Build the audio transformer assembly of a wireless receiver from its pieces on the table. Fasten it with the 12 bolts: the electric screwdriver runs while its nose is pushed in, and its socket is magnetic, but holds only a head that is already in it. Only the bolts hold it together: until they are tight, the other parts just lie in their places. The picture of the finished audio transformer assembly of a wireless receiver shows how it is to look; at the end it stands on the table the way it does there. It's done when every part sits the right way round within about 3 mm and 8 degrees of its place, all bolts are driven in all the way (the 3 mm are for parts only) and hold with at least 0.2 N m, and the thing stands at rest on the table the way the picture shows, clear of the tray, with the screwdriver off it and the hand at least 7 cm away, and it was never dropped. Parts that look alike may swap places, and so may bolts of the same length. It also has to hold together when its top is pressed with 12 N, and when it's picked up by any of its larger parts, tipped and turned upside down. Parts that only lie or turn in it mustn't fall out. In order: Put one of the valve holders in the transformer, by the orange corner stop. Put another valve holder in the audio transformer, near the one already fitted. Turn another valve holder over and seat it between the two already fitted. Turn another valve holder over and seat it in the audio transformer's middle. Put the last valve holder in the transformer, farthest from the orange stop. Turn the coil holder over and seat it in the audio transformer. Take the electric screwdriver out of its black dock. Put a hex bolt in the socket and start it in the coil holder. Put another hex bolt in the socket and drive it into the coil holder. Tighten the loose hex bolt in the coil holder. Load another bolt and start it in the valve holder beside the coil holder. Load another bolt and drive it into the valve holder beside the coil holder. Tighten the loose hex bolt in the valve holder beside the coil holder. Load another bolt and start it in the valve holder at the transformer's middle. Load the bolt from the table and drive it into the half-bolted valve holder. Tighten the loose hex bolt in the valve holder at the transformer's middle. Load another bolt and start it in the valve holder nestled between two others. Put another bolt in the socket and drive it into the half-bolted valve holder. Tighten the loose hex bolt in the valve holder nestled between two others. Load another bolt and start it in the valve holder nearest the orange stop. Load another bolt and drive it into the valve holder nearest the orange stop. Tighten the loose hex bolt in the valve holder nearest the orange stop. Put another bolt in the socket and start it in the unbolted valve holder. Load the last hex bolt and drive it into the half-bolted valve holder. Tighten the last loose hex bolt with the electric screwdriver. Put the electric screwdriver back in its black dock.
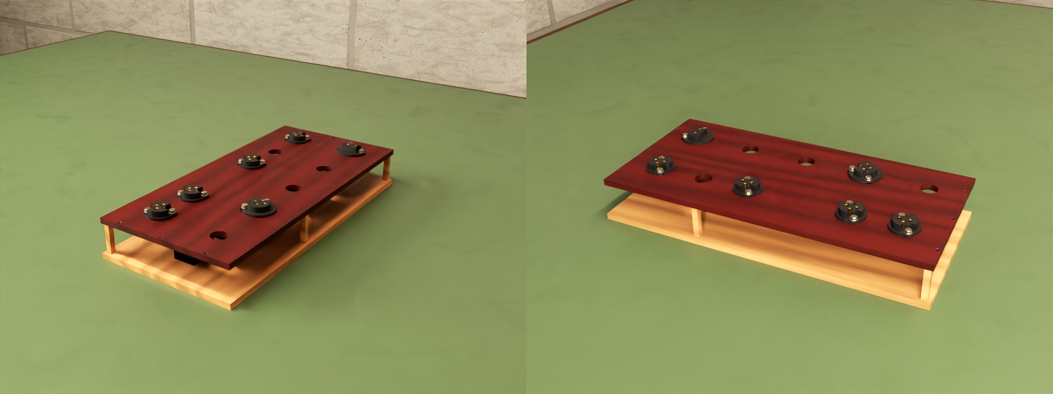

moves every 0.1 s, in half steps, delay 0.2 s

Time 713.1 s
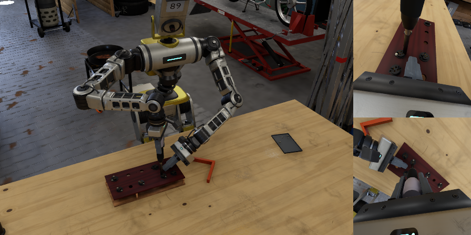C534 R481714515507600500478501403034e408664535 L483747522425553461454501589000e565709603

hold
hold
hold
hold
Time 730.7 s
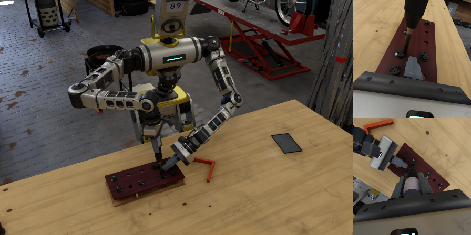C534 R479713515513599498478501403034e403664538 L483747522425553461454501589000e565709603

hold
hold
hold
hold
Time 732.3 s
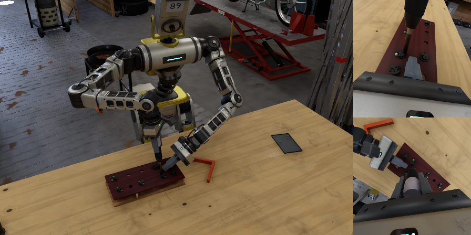C534 R479713515513599498478501403034e403664538 L483747522425553461454501589000e565709603

hold
hold
hold
hold
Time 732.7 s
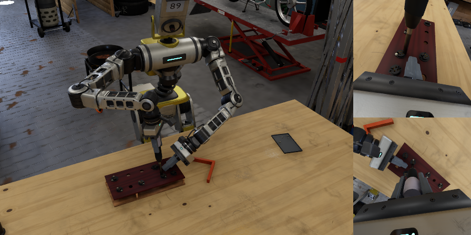C534 R479713515513599498478501403034e403664538 L483747522425553461454501589000e565709603

hold
hold
hold
hold
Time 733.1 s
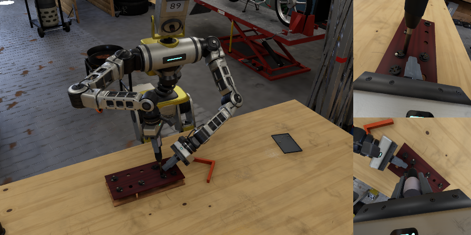C534 R479713515513599498478501403034e403664538 L483747522425553461454501589000e565709603

hold
hold
hold
hold
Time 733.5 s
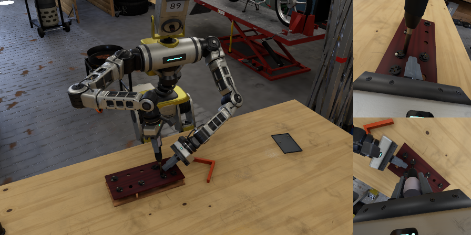C534 R479713515513599498478501403034e403664538 L483747522425553461454501589000e565709603

hold
hold
hold
hold
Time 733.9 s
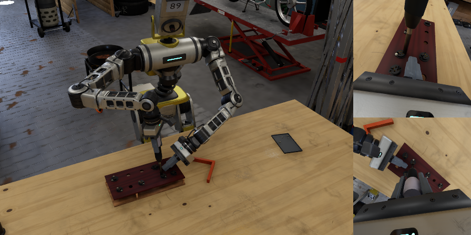C534 R479713515513599498478501403034e403664538 L483747522425553461454501589000e565709603

hold
hold
hold
hold
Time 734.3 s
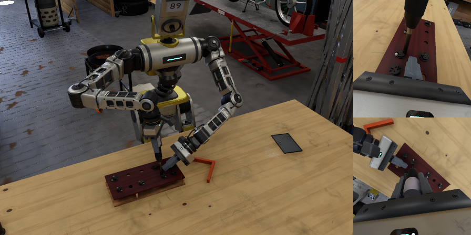C534 R479713515513599498478501403034e403664538 L483747522425553461454501589000e565709603

hold
hold
hold
hold
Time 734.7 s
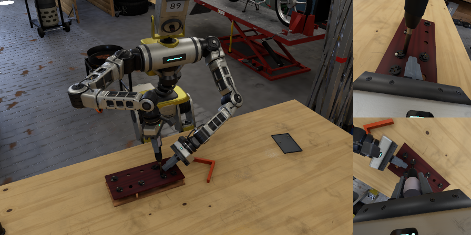C534 R479713515513599498478501403034e403664538 L483747522425553461454501589000e565709603

hold
hold
hold
hold
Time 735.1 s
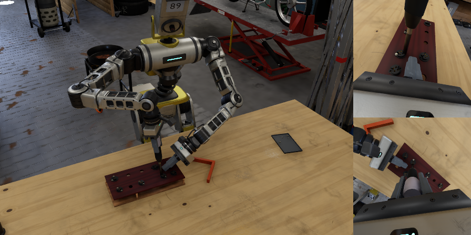C534 R479713515513599498478501403034e402664538 L483747522425553461454501589000e565709603

hold
hold
hold
hold
